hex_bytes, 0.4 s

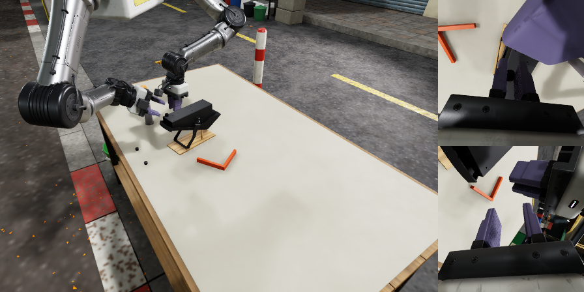R -229 519 923, 75 55 36, 42 -83 38, 36. L -176 545 981, -9 100 -3, -77 -5 63, 14. Base. Camera 788, 0 61 80, 100 0 0

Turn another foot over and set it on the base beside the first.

9314C481A9D07C42A79C788888B94188C7468A4FFF800800800
